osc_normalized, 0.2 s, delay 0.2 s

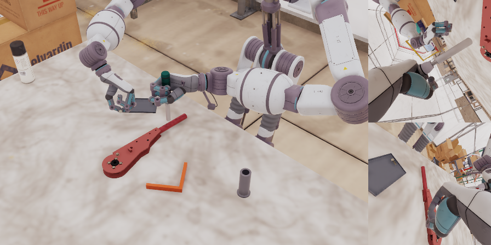R 606 -226 869, 42 25 -87, -63 78 -8, 0, tips 24 50 132, 27 68 135, 9 56 79. L 630 11 1082, 100 1 1, -1 100 -8, 0, tips 47 -77 128, 30 -52 80, 7 -50 81. Base. Camera 1337 900 1970, -52 -54 -66, -70 71 -3

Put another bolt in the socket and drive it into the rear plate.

[-0.023, 0.019, 0.086, 0.127, -0.182, -0.062, 1.00, 0.000, 0.000, 0.000, 0.000, 0.000, 0.000, 0.000, 0.000, 0.000, 0.022, -0.265, 0.091, -0.006, -0.002, -0.145, 1.00, 0.000, 0.000, 0.000, 0.000, 0.000, 0.000, 0.000, 0.000, 0.000, 0.000, 0.000, 0.000]
